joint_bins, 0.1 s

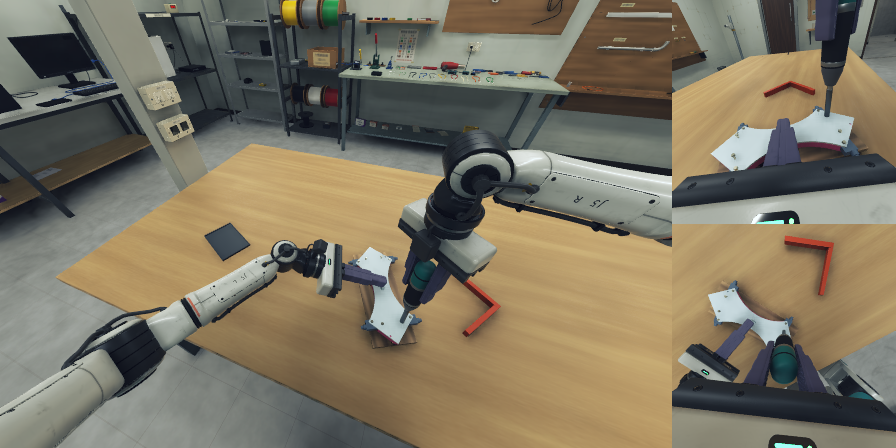R joints 85 44 -80 120 -90 98 135, 378 -158 189, -1 -1 -100, -86 -50 1, 36. L joints 41 17 -60 70 -69 49 -80, 470 -117 60, -3 -93 -36, -100 3 0, 0. Torso joints 361. Base. Head 0 44. Camera 151 0 574, 72 0 -69, 0 -100 0

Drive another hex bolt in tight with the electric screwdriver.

128 128 128 128 128 128 128 0 128 128 128 128 128 128 128 0 128 128 128 128 128 128
